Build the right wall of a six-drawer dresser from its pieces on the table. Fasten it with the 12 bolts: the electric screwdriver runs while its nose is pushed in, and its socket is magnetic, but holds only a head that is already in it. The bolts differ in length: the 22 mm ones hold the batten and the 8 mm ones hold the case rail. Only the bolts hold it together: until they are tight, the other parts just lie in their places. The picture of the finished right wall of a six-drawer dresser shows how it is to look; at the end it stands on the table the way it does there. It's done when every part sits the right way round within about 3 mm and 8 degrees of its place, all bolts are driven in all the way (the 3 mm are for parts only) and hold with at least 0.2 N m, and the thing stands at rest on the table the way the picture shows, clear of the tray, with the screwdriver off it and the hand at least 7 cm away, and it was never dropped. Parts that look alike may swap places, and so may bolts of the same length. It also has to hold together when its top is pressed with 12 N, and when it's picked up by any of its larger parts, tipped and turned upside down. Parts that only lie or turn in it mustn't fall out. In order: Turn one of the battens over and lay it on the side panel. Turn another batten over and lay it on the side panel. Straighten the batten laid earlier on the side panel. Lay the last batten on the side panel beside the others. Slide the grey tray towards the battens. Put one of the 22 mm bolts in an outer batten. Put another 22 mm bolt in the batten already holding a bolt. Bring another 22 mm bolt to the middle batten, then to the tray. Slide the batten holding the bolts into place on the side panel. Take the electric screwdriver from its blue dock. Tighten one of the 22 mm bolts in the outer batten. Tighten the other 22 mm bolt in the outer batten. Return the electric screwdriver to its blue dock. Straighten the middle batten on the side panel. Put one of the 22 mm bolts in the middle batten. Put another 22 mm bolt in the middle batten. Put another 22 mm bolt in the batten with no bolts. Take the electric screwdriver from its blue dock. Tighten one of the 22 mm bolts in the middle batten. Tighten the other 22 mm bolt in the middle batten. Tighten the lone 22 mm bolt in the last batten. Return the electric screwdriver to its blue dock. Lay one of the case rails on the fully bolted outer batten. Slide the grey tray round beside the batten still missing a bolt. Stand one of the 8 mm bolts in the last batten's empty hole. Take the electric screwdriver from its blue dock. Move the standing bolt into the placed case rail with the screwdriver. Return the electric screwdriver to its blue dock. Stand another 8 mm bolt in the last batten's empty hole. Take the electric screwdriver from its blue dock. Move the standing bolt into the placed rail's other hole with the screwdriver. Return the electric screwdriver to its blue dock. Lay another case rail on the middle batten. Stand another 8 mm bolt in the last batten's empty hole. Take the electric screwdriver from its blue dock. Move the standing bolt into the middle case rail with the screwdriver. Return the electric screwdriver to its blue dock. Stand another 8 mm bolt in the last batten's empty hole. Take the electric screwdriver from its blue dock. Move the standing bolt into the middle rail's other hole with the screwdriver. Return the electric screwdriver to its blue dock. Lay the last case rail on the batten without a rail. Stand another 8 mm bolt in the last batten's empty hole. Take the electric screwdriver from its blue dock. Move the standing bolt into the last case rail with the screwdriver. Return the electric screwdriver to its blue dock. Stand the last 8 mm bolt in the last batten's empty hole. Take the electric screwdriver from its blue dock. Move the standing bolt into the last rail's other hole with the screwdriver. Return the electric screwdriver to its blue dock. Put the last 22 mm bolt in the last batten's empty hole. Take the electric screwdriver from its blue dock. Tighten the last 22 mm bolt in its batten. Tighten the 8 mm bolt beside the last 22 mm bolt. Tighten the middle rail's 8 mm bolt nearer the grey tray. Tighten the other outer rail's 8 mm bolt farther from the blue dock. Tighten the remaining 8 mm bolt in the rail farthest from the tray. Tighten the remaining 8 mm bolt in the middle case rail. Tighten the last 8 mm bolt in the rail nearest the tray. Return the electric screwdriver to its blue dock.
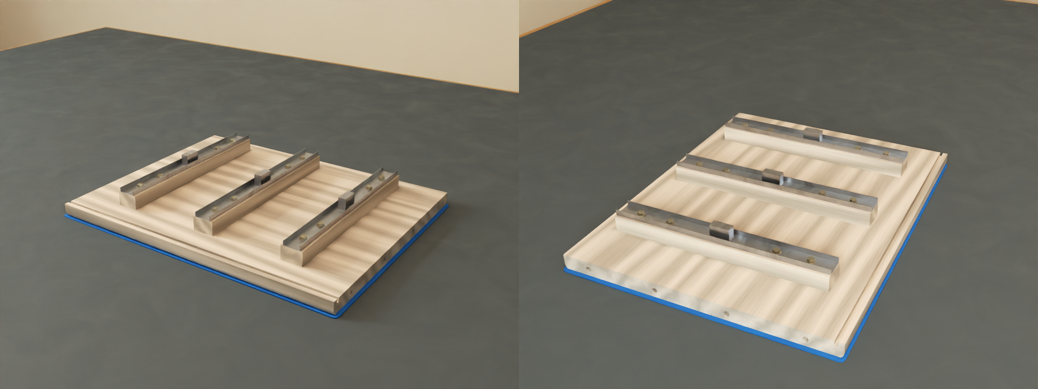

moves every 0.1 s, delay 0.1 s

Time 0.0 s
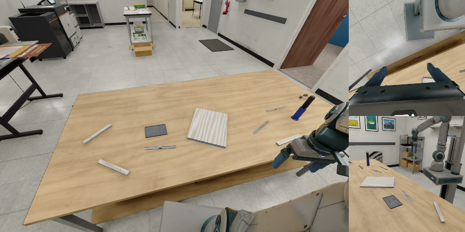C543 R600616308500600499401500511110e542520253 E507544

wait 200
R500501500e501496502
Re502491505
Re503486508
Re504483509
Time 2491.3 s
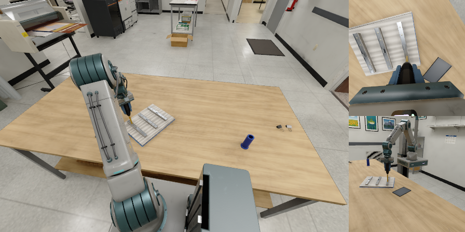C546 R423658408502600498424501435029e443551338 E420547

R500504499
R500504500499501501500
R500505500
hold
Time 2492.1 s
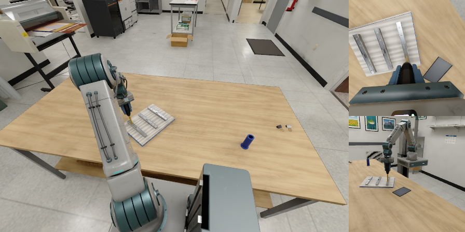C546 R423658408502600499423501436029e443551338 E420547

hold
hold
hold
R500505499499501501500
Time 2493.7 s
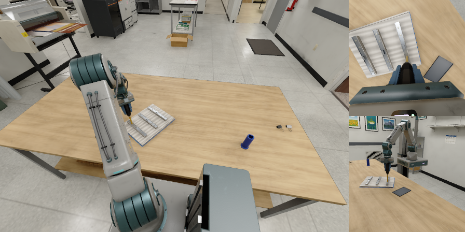C546 R423659408502600498421501439029e442551338 E420547

R500505499
hold
R500505500499501501500
hold
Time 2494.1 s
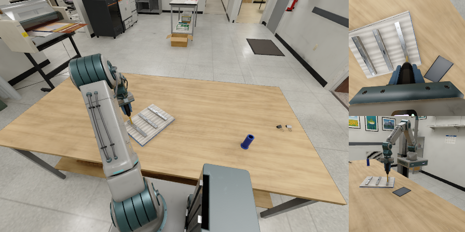C546 R423659408502600498420501439029e442551338 E420547

hold
hold
hold
R500504499500501501500
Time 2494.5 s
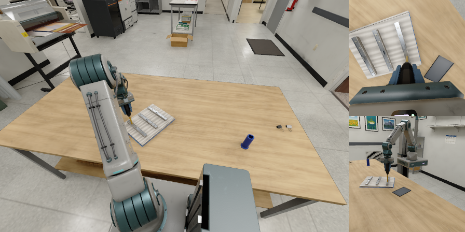C546 R423659408502600498420500440029e442551339 E420547

hold
R499504499499501500500
R499505500499501500500
hold
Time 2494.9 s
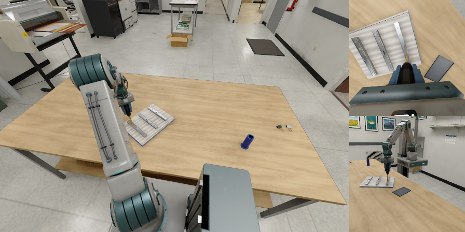C546 R423659408502600498419501441029e442551338 E420547

hold
hold
R500505499499501501500
hold
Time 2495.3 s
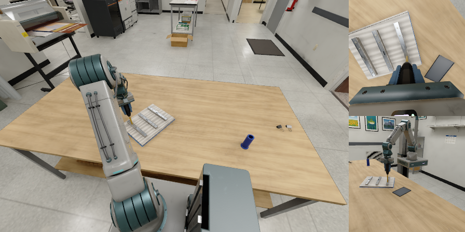C546 R423659408502600498419501441029e442551339 E420547

hold
R499499500500499500500
hold
R500501500
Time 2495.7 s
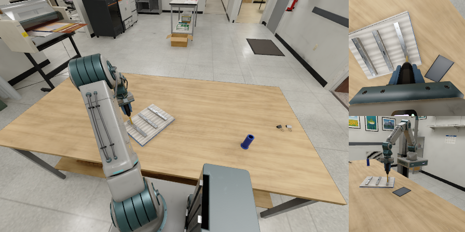C546 R423658408502600498419501441029e442551338 E420547

hold
hold
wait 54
R500500500
R500497500
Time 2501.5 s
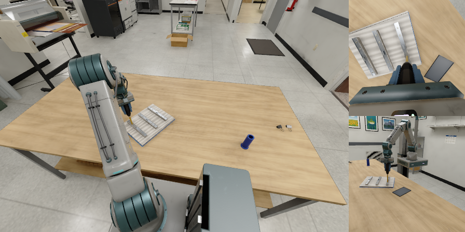C546 R423658408502600498419501441029e442551338 E420547

R499493501
R498488502
R495486505
R492489510
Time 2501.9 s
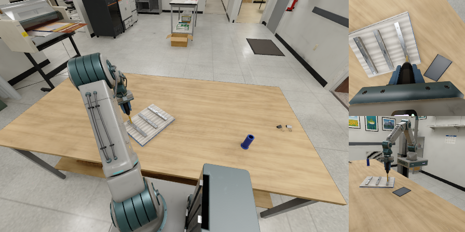C546 R423655408502600498419500441029e443550337 E420547

R488495514499500500500
R486500515
R488502511
R491501507
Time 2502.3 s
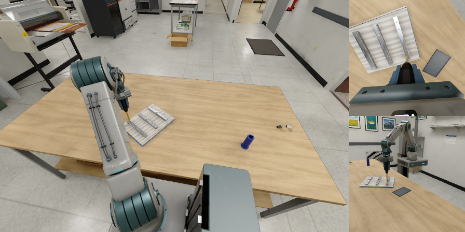C546 R418654414502600497419500441029e440555341 E420547

R496499503
R499499501
hold
hold
hold
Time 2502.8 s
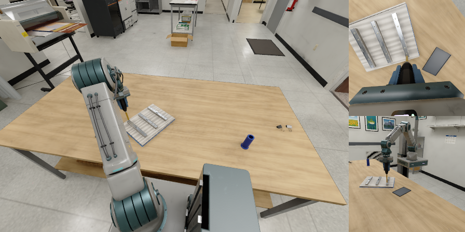C546 R417654415502600497419500441029e440556341 E420547

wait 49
R500498500
R500497501
hold
R499498500
R499498500
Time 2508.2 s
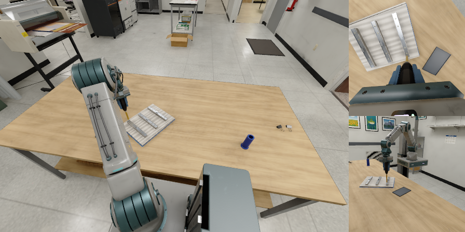C546 R417654415502600497419500441029e440556341 E420547

hold
hold
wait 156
R501500499
R502501498
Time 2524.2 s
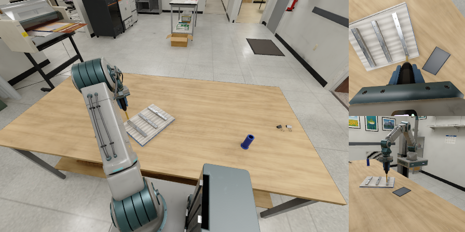C546 R416654415502600497419500441029e440556341 E420547

R502502497
R502502497
R502503497
R503503497
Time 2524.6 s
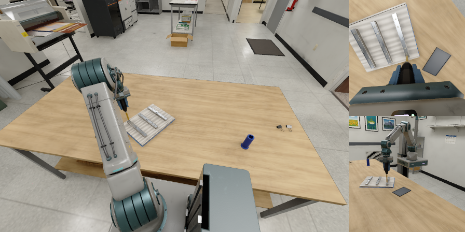C546 R417655414502600497419500441029e440555341 E420547

R503503497
R502502497
hold
R500501499
